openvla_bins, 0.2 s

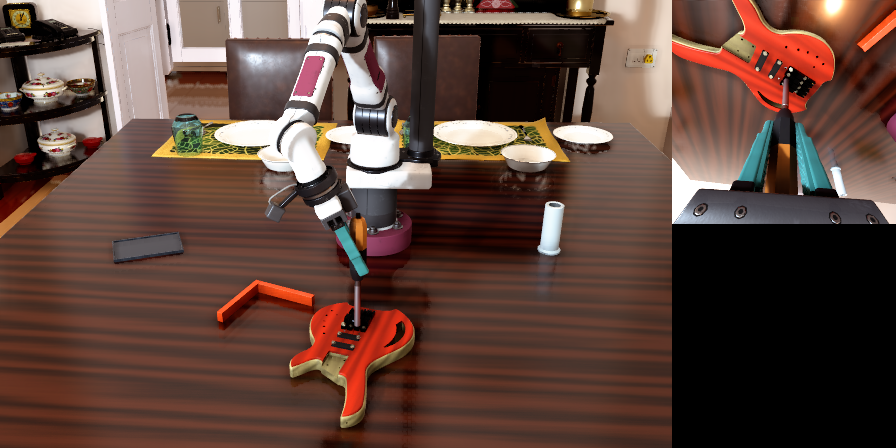R 39 64 1167, 43 80 43, -12 -42 90, 27. Camera 1467, -1 -91 -42

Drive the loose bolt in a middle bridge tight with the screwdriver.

128 128 128 128 128 128 55
